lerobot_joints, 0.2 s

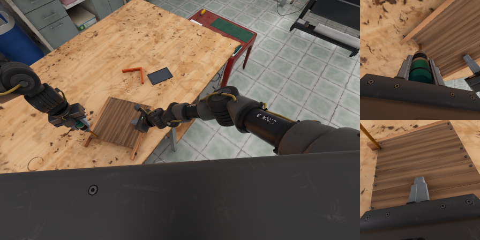R joints 53 -10 -120 53 0 -7 -106, 474 218 47, 25 74 -63, 95 -32 0, 0. L joints 61 60 -80 108 -80 -18 -25, 412 407 175, -1 0 -100, 34 -94 -1, 35. Torso joints 880. Base. Camera 109 -5 795, 44 -3 -90, -6 -100 0
{"right_j1.pos": 53.1, "right_j2.pos": -10.0, "right_j3.pos": -119.9, "right_j4.pos": 53.3, "right_j5.pos": 0.2, "right_j6.pos": -7.2, "right_j7.pos": -105.8, "right_grip.pos": 0, "left_j1.pos": 61.4, "left_j2.pos": 60.1, "left_j3.pos": -80.5, "left_j4.pos": 107.8, "left_j5.pos": -79.9, "left_j6.pos": -17.5, "left_j7.pos": -24.9, "left_grip.pos": 32, "t1.pos": 880.0, "forward.pos": 0.0, "left.pos": 0.0, "turn_left.pos": 0.0}

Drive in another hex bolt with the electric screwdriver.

{"right_j1.pos": 52.7, "right_j2.pos": -10.7, "right_j3.pos": -120.1, "right_j4.pos": 51.3, "right_j5.pos": -0.8, "right_j6.pos": -6.3, "right_j7.pos": -105.6, "right_grip.pos": 0, "left_j1.pos": 60.9, "left_j2.pos": 60.2, "left_j3.pos": -80.5, "left_j4.pos": 107.0, "left_j5.pos": -78.8, "left_j6.pos": -17.4, "left_j7.pos": -26.1, "left_grip.pos": 18, "t1.pos": 879.1, "forward.pos": 0.0, "left.pos": 0.0, "turn_left.pos": 0.0}
